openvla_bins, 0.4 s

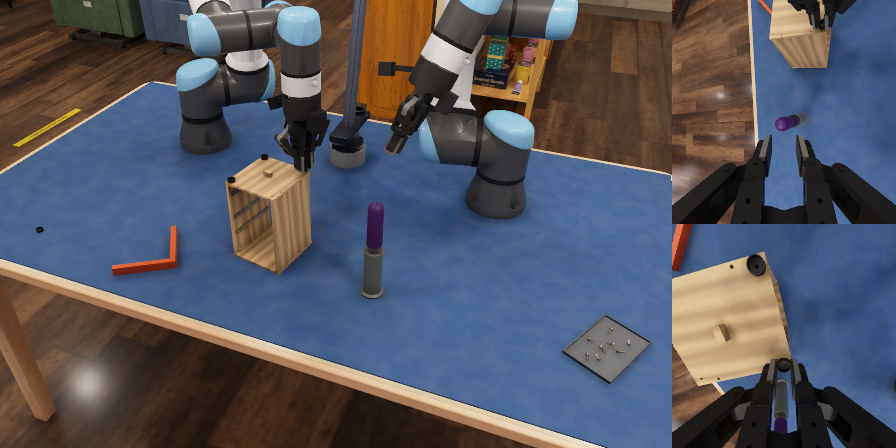R -66 -135 1228, 0 81 59, 72 -41 56, 15. L 112 -150 1071, -44 81 39, 40 -22 89, 28. Camera 845, 0 -81 -59

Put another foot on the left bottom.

128 131 130 128 128 128 24 128 128 128 128 128 128 82
